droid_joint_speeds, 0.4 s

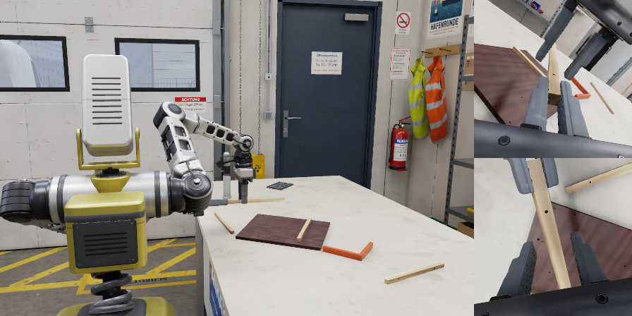R joints 133 -15 116 110 -128 -68 12, 340 -425 908, 0 0 -100, 100 0 0, 40. L joints 57 -13 -79 76 -90 11 -14, 341 -354 897, 0 -100 -1, -93 0 37, 12. Torso joints 267. Base. Camera -982 -120 1301, 96 -21 -17, -21 -98 0

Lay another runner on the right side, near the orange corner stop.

[0.00, 0.00, 0.00, 0.00, 0.00, 0.00, 0.00, 0.64, -0.01, 0.01, 0.00, 0.01, 0.02, -0.01, -0.83, 1.00, 0.000, 0.000, 0.000, 0.000]
